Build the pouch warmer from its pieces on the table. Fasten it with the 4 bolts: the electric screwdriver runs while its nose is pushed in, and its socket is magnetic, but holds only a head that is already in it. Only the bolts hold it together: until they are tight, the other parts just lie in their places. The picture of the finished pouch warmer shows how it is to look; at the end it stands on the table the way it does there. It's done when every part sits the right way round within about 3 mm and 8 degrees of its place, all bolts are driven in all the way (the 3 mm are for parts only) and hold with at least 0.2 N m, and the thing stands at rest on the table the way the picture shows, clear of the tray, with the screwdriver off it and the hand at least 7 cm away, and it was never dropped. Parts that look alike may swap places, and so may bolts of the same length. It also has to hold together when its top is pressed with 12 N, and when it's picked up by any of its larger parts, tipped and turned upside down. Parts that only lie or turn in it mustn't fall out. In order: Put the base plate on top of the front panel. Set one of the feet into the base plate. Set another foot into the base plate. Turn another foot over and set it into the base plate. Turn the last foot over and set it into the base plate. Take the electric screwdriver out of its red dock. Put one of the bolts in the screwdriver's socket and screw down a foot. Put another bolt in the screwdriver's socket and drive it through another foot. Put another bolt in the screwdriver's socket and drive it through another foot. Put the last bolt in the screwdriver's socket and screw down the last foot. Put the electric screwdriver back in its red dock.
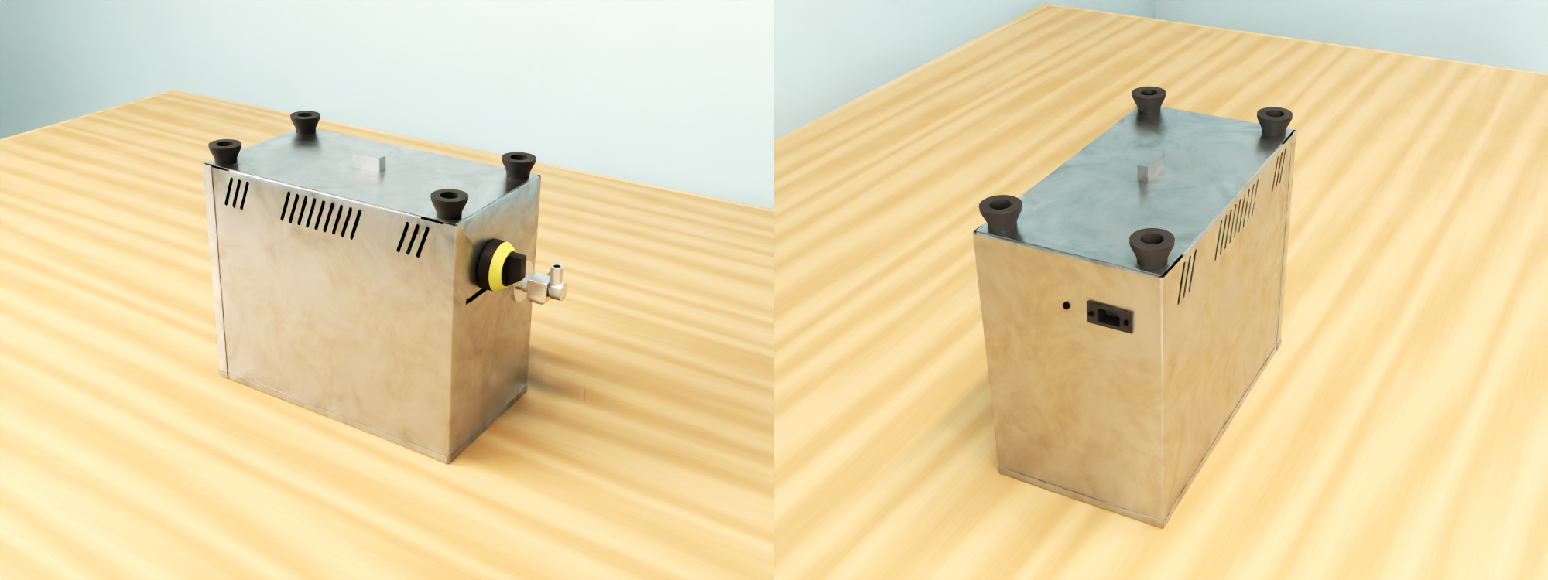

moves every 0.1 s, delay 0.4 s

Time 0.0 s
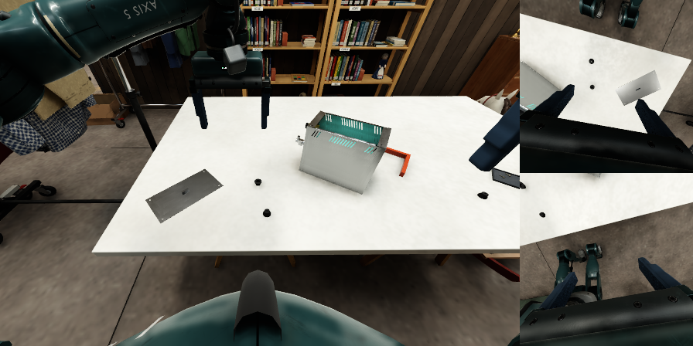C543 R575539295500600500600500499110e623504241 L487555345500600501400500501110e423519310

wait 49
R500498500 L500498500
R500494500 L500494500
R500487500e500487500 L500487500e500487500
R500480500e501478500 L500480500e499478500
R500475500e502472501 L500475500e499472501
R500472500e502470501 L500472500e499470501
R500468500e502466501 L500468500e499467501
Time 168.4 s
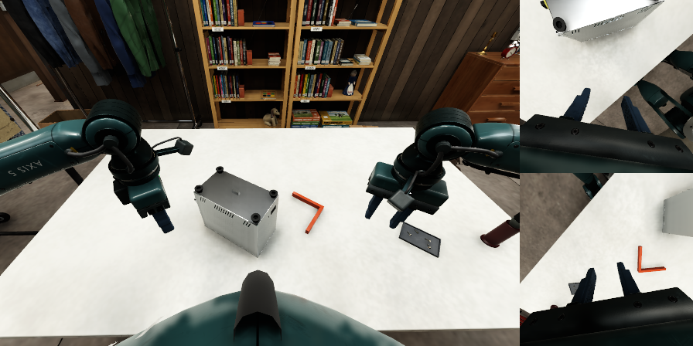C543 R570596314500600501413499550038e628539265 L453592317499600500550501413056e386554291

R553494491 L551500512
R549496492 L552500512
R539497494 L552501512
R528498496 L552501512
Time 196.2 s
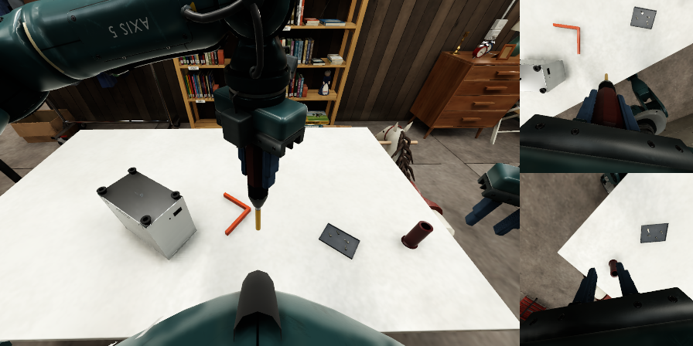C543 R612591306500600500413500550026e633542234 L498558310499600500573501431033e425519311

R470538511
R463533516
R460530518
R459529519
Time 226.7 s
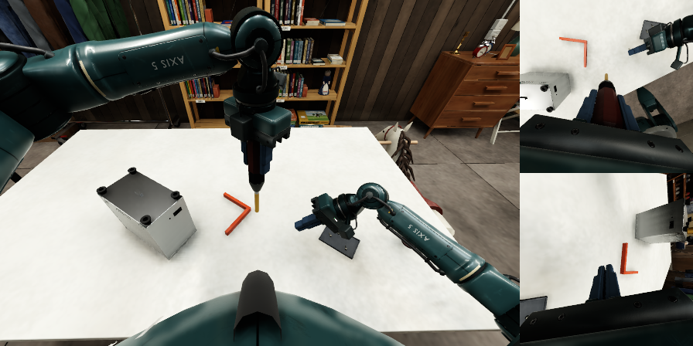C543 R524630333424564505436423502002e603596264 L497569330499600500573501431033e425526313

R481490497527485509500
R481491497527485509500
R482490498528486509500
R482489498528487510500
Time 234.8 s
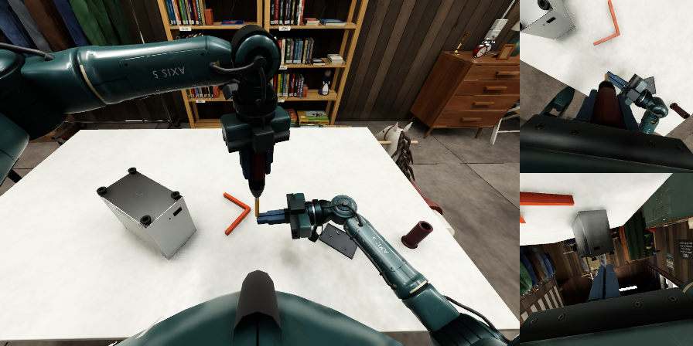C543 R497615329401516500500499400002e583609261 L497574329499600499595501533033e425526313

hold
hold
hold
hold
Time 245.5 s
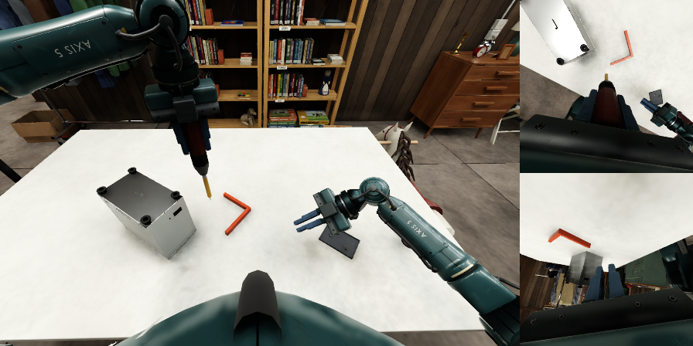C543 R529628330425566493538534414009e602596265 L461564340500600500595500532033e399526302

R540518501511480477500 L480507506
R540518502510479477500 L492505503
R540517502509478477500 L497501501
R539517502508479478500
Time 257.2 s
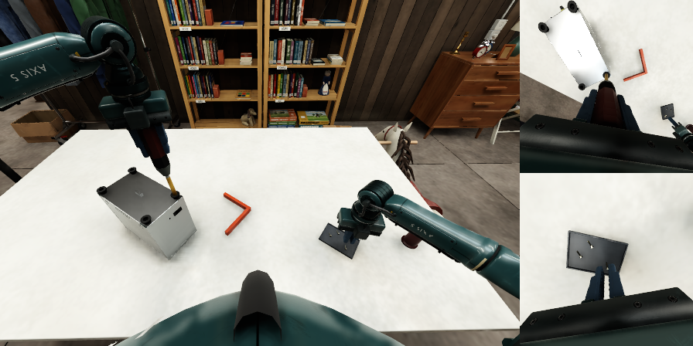C543 R569650332500600500598499478009e610585269 L440573346499600500595501532033e388531295

L500504500
hold
hold
L500504501
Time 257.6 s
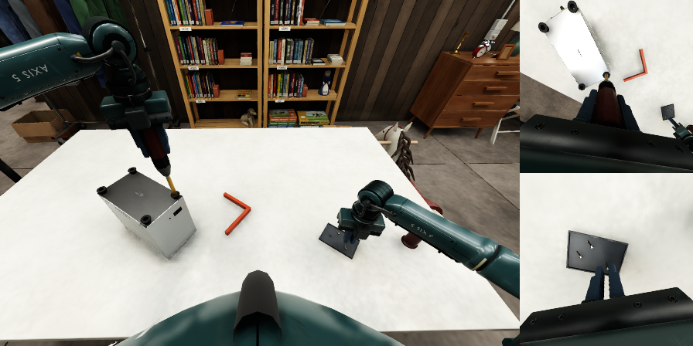C543 R569650332500600500598499478009e610585269 L440573346498600500595502532033e388531295

L500505501
hold
L500504500
L500504500
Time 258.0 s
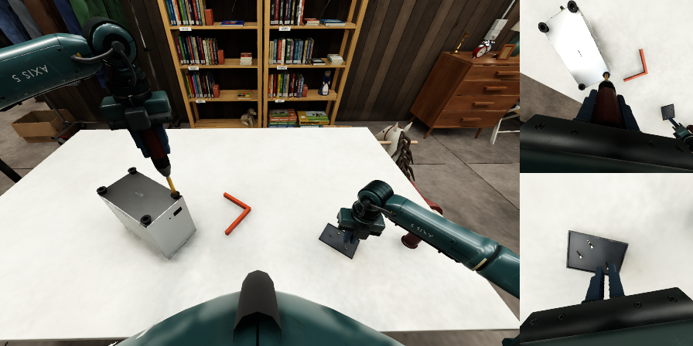C543 R569650332500600500598500478009e610585269 L440573347498600500595502532033e388531295

hold
hold
L500505500
hold
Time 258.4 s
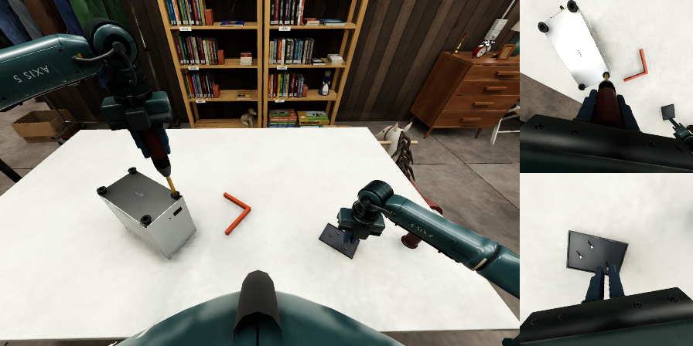C543 R569650332500600500598500478009e610585269 L440573347498600500595502532033e388531295

hold
hold
hold
hold
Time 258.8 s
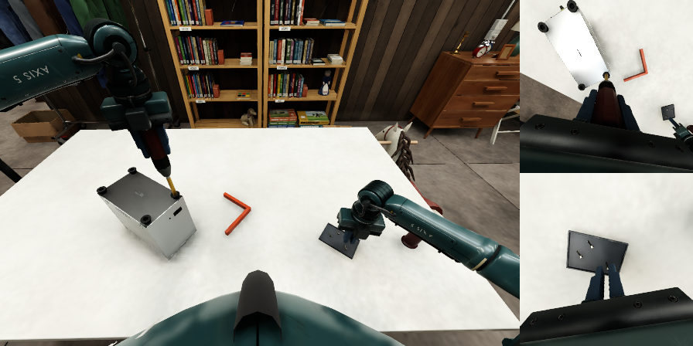C543 R569650332500600500598500478009e610585270 L440573346498600500595502532033e388531295

Le501525504
hold
hold
hold
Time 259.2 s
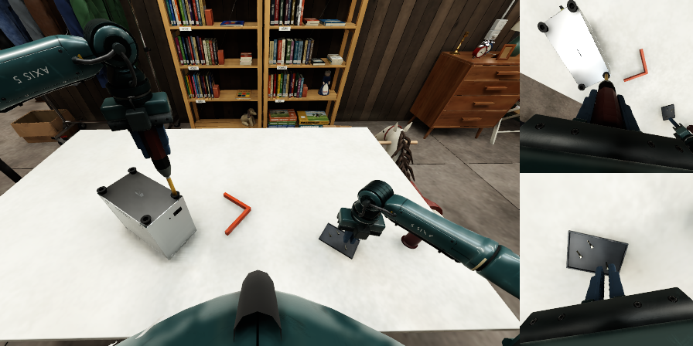C543 R569650332500600500598499478009e610585269 L440573346498600500595502532033e388531295

hold
hold
hold
hold
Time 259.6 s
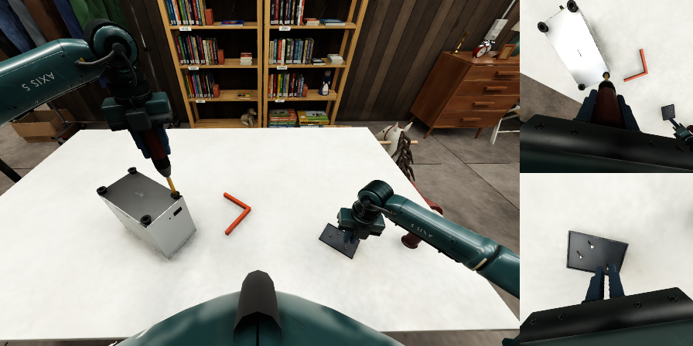C543 R569650332500600500598499478009e610585269 L440574346498600500595502532033e389537296

hold
hold
hold
hold
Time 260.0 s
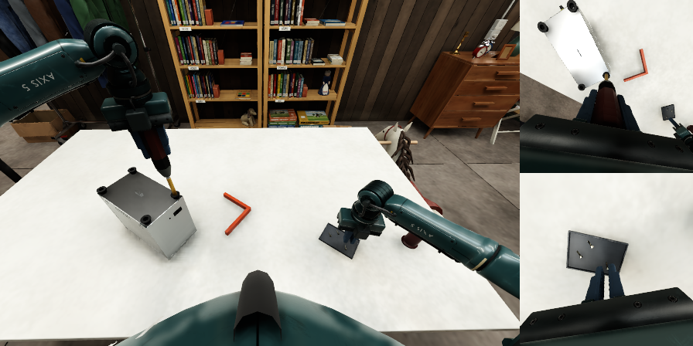C543 R569650332500600500598499478009e610585269 L440574346498600500595502532033e389537296

hold
hold
L500505500
hold
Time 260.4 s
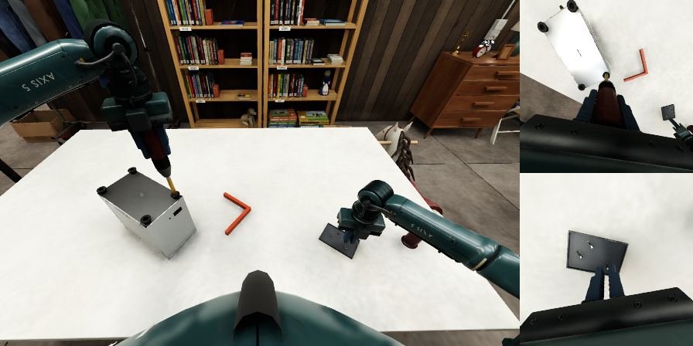C543 R569650332500600500598499478009e610585269 L440574346498600500595502532033e389537296

L500505501
L500505501
hold
L500505500
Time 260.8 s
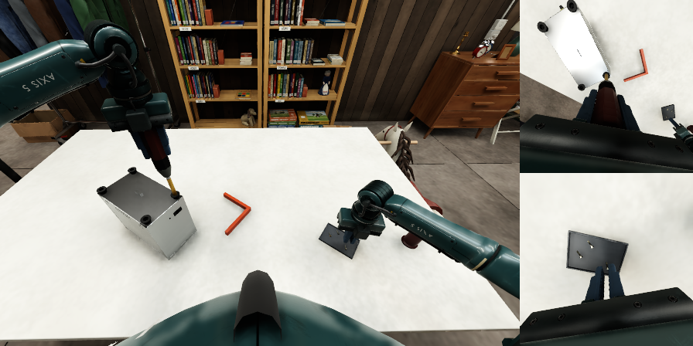C543 R569650332500600500598499478009e610585269 L440574346498600500595502532033e389537296

L500505500
L500506500
hold
hold
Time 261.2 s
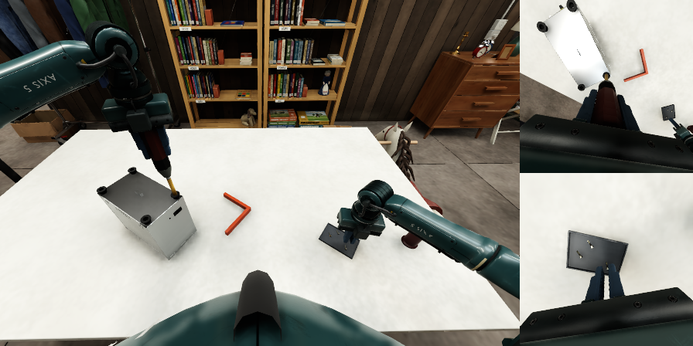C543 R569650332500600500598499478009e610585269 L440574347498600500595502532033e389537296

hold
hold
hold
hold
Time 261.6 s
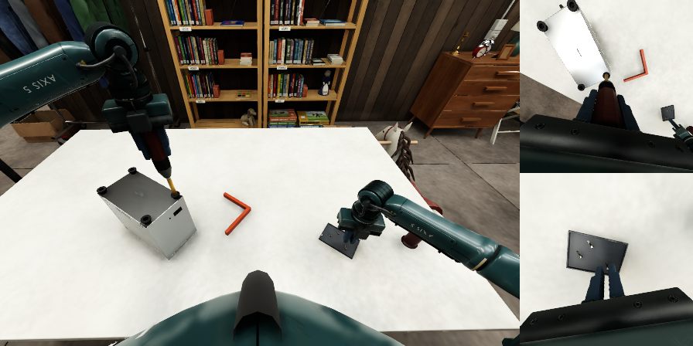C543 R569650332500600500598500478009e610585270 L440574347498600500594502533033e389537296

L500506500
hold
hold
hold
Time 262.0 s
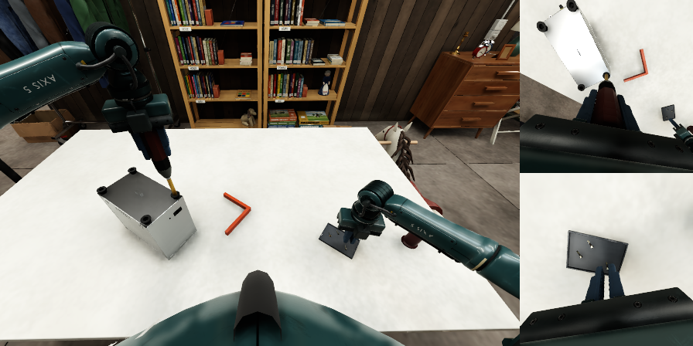C543 R569650332500600500598500478009e610585270 L440574347498600500595502532033e389537296

hold
hold
hold
hold
Le501518502
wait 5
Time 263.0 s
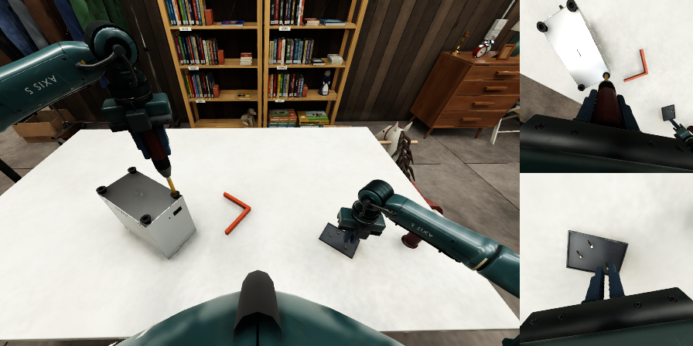C543 R569649331500600500598500478009e610585270 L440573346498600500595502532033e389540297

hold
hold
hold
L500505501
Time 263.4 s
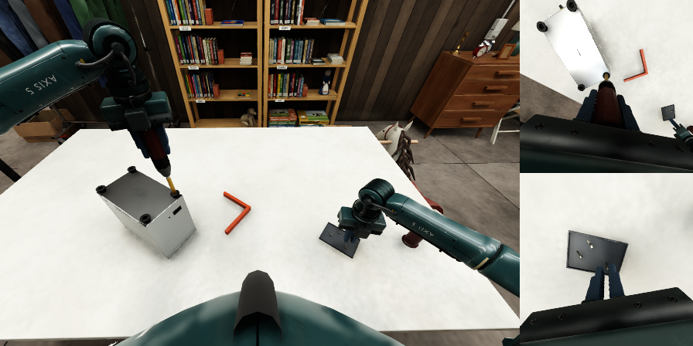C543 R569649332500600500598500478009e610585270 L440573347498600500595501532033e389540297

L500501501
L501496500e499493499
L501491500e499486498
L501487500e499482498
L500479500e500481498
L500478499e501480498
L499488499
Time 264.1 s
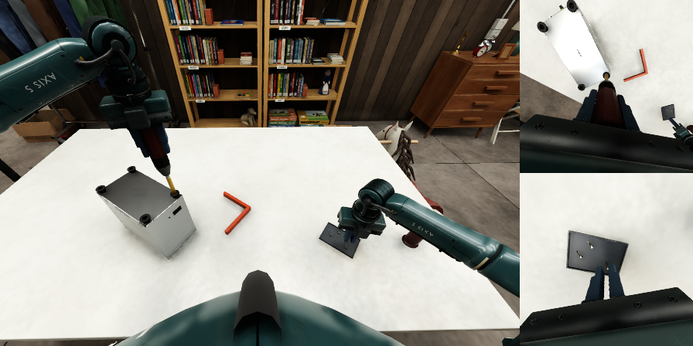C543 R569650331500600499598499478009e610585269 L440573346498600500595502532033e389538296

hold
hold
hold
hold
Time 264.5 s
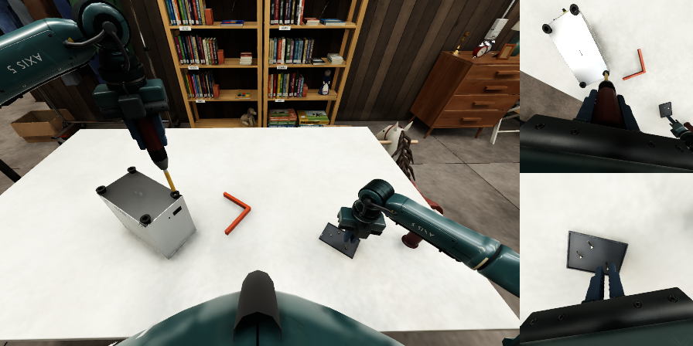C543 R569649331500600499598499478009e611585269 L440565346499600500595501532033e389530296

hold
hold
hold
hold
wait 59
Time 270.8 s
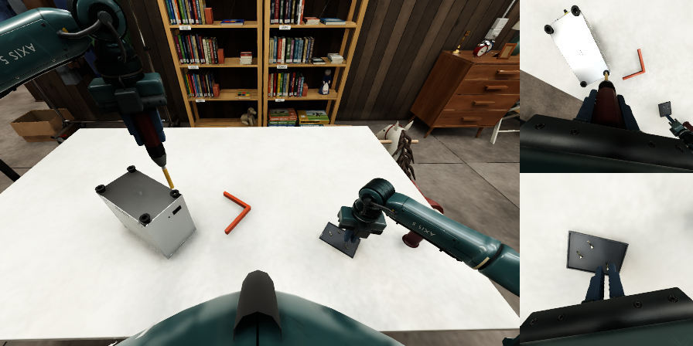C543 R569648331500600499598499478009e611585269 L440565346499600500595501532033e389530295

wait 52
R500502500
R500504500
R500506500
R500506500
R500506500
R500506500
R500506500
R500506500
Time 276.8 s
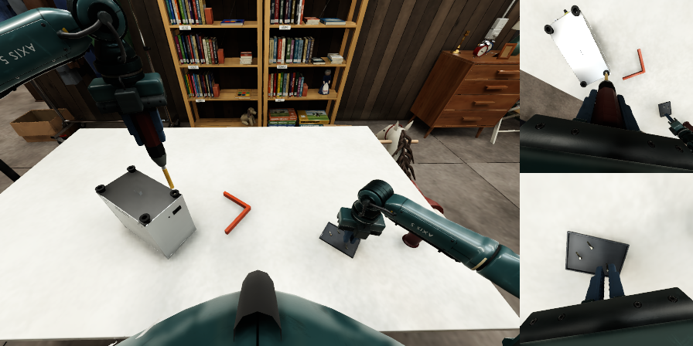C543 R569650332500600499598499478009e610585269 L440565346499600500595501532033e389530295

R500506500
R500506499
R500506499
R500506500
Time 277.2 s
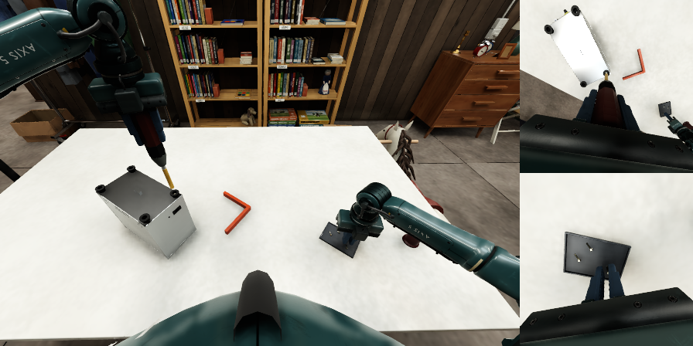C543 R569653332500600499598499478009e609586269 L440565346499600500595501532033e389530295

R500504500
R500503500
R500503500
R500503500
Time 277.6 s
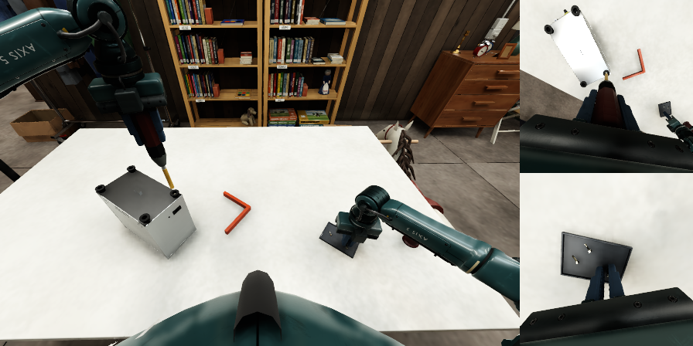C543 R569655332500600499598499478009e609587269 L440565346499600500595501532033e389530295

R501502500
R501503500
R500500500
hold
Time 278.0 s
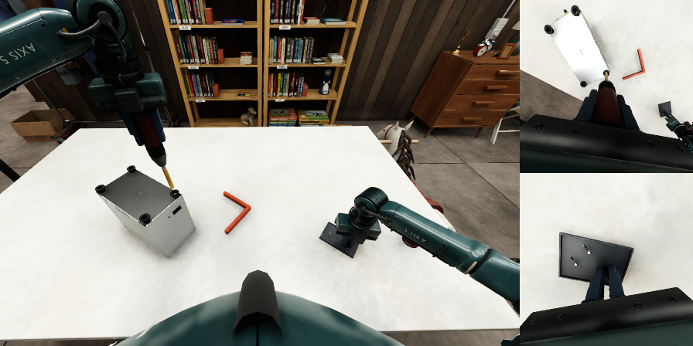C543 R569657332500600500598500478009e609587269 L440565346499600500595501532033e389530296

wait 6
R501500500500500500491
hold
hold
R500500500
hold
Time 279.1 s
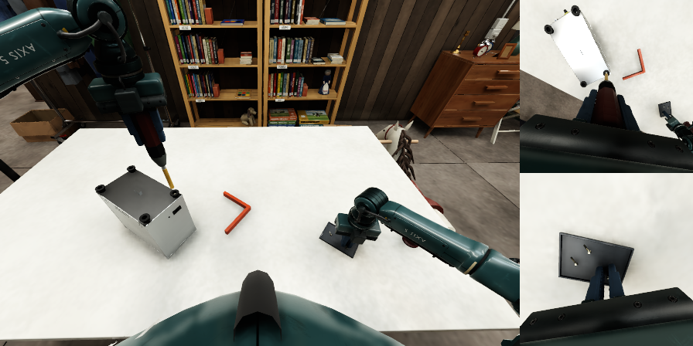C543 R569657332500600499598499478009e609587269 L440565346499600500595501532033e389530295

hold
hold
hold
hold
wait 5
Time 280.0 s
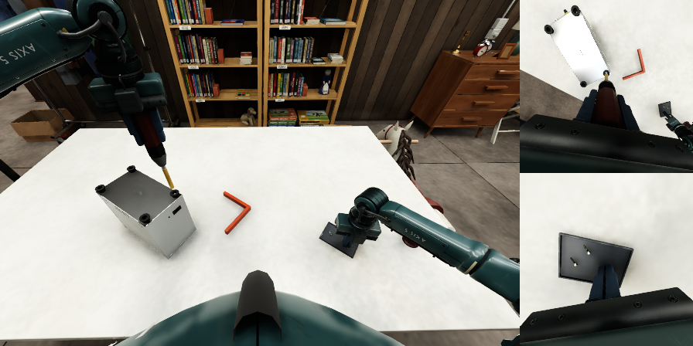C543 R569657332500600499598499478002e609587269 L440565346499600500595501532033e389530295

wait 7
R500494500500501501500 L505496498
R499484500 L512491496e505488502
R491476500499505505500 L525489492
R478474498496511512500 L538491489
R467477498493517517500 L547496486e522492515
R460480497492519521500 L550499486
R457481497492521522500 L551500485
R457480498491521523500 L552498485
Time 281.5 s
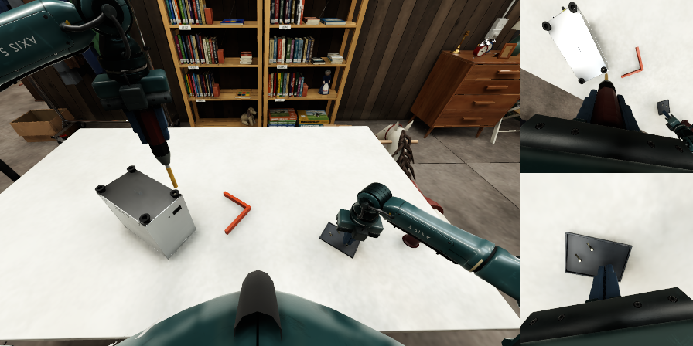C543 R567650332495600499596504473002e610586269 L447562344499600500595501532033e394526298

R457480498490521523500 L551498484
R456480498488520523500 L550498484
R456479498486518522500e485516495 L549501485
R457478499485517522500 L548504487
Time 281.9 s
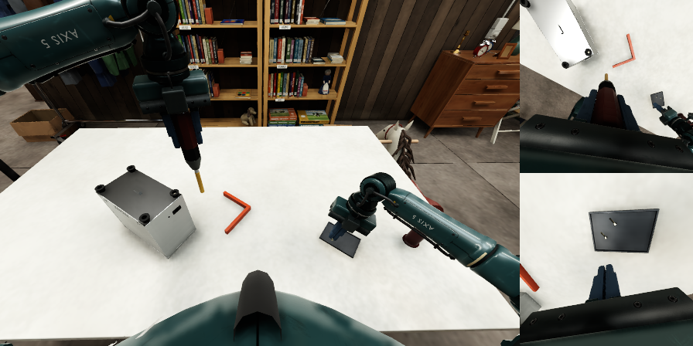C543 R550641331465594494580526446002e607589269 L468562338499600500595501532033e406523305

R458479498484516522500 L538510490
R458479498483515522500 L523514493
R457478498482514522500 L509512497
R457478498481514522500 L502506499
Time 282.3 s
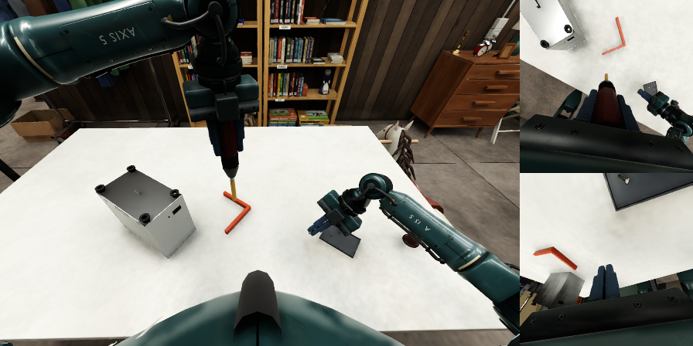C543 R532632330435576492551535421002e601595268 L489562331499600500595501532033e421522311

R460478499481513522500
R463479499481511522500
R469481499484509519500
R477486499488507513500
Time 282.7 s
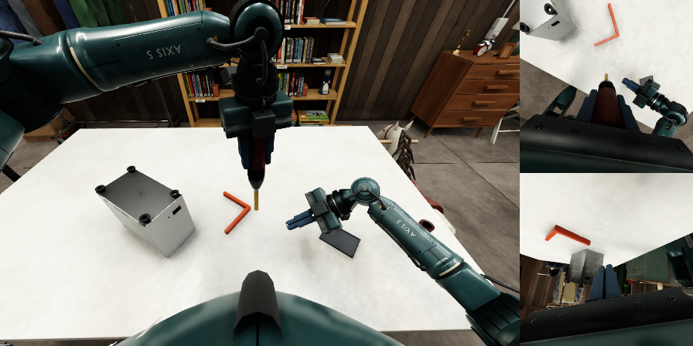C543 R514623330413549493522525406002e593602265 L497567329499600500595501532033e426523312

R486491499493505508500
R494496500497502504500
hold
hold
